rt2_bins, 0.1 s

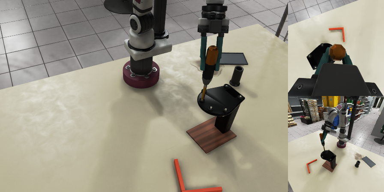R 415 28 349, 43 -21 -88, -46 -89 -2, 30. Camera 937 -445 871, -65 32 -69, 42 91 2

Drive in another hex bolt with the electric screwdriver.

0 128 128 128 127 128 124 255
